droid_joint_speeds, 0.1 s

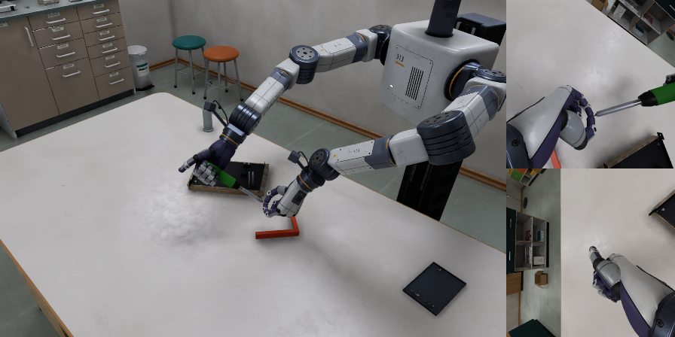R joints 88 -4 -108 33 79 -31 155, 850 61 219, 62 75 -24, 40 -56 -72, 0, tips 54 100 78, 23 34 62, 5 29 64, -11 31 69, -28 42 75. L joints 95 29 -127 95 35 -39 -173, 660 82 93, 44 -72 -53, -52 -69 50, 0, tips 18 -39 106, 20 -52 108, 6 -45 63, -10 -43 56, -22 -42 51. Torso joints 668. Base. Camera 1034 867 856, -32 -74 -59, -92 39 0

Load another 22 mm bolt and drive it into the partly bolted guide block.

[-0.02, -0.01, 0.02, -0.05, 0.03, 0.00, -0.06, 1.00, 0.000, 0.000, 0.000, 0.000, 0.000, 0.000, 0.000, 0.000, 0.000, 0.000, 0.000, 0.000, 0.000, 0.000, 0.000, -0.05, 0.03, 0.00, -0.01, -0.29, 0.04, -0.01, 1.00, 0.000, 0.000, 0.000, 0.000, 0.000, 0.000, 0.000, 0.000, 0.000, 0.000, 0.000, 0.000, 0.000, 0.000, 0.000, 0.000, 0.000, 0.000, 0.00]
